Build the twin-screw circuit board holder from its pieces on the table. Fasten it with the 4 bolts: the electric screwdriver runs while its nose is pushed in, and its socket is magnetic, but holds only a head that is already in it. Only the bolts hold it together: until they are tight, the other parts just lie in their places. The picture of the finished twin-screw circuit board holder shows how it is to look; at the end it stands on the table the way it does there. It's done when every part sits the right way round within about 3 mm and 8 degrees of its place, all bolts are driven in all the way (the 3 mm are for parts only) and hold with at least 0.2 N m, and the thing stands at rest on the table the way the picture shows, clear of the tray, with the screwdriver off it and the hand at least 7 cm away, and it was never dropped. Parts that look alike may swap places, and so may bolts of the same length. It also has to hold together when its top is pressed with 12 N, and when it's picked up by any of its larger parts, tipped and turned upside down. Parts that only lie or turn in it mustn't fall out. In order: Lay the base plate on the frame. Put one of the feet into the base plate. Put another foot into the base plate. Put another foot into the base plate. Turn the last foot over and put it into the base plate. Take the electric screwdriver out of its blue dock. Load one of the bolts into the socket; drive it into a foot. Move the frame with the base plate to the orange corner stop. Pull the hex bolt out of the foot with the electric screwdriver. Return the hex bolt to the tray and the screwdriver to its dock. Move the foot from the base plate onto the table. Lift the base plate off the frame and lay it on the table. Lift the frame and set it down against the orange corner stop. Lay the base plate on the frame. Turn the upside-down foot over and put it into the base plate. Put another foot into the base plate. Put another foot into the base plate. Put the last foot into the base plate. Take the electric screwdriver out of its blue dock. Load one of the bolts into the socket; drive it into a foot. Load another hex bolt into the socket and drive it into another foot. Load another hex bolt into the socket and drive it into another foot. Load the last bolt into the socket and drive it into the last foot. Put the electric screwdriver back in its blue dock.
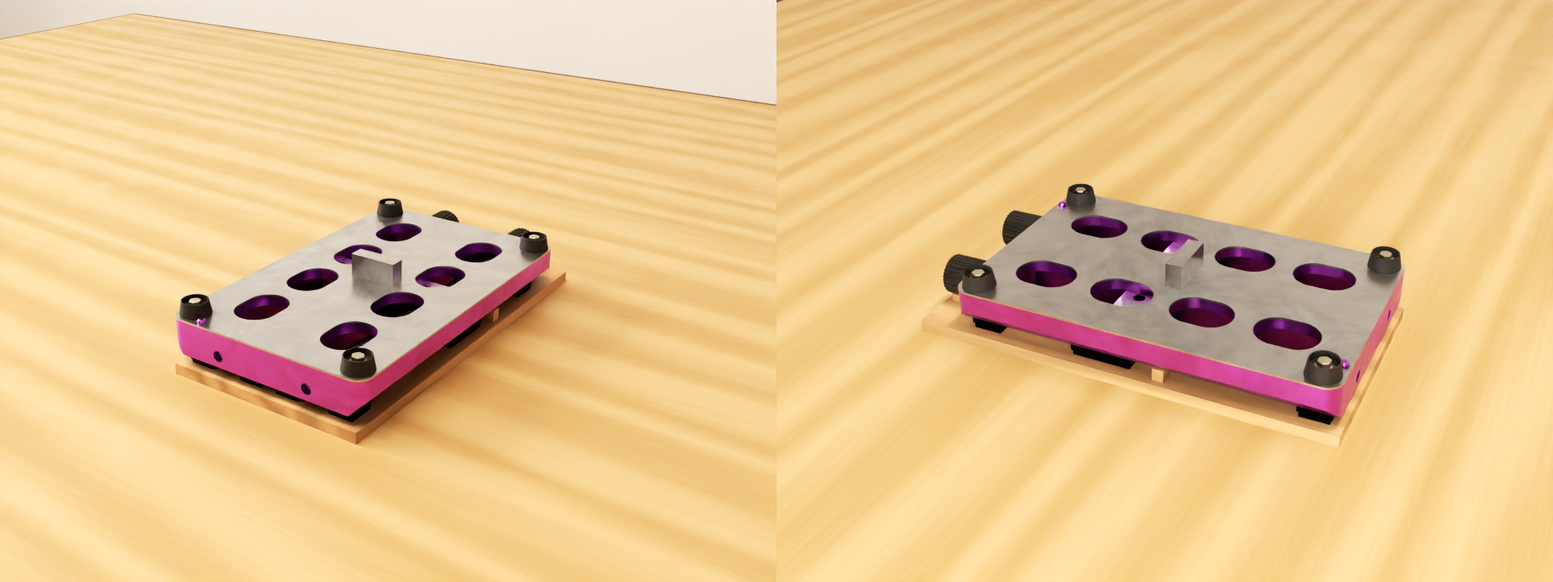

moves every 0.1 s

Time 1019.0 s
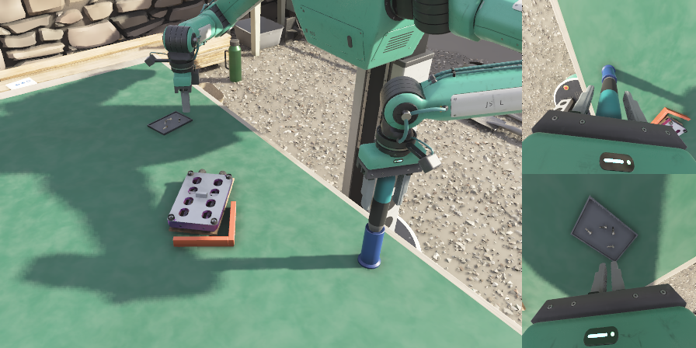C537 R444680574500600501492499600010e463641663 L558652432498600498403497475056e650578427

L500499501500500500460
L501499501500500501460
L501499501500500501490
L501499501500500500490
L501499501500500499490
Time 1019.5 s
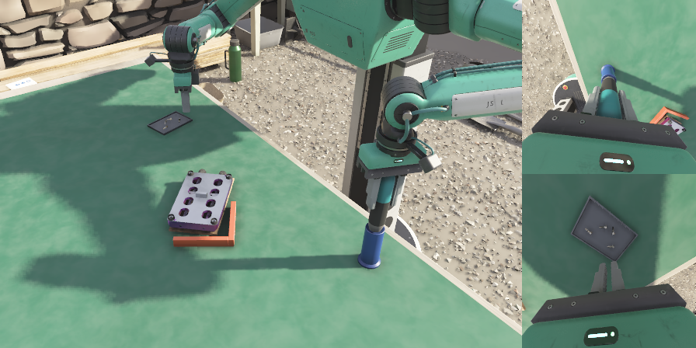C537 R444680574500600501492499600010e463641663 L558652432497600498403496475034e651578428

hold
hold
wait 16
R499499500500504500500e497499499
R497500499500511500500e493495500
R493501499500521500500e493495499
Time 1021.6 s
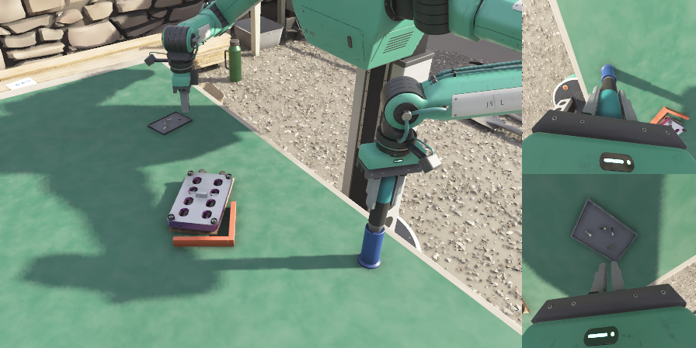C537 R444680574500600501499499600010e462640663 L558652432497600498403497475034e651578428

R490500498500530500500e492495498
R489500497500536500500
R488501497500537501500e496501494
R488501497500537501500e496500495
R487501498500538501500
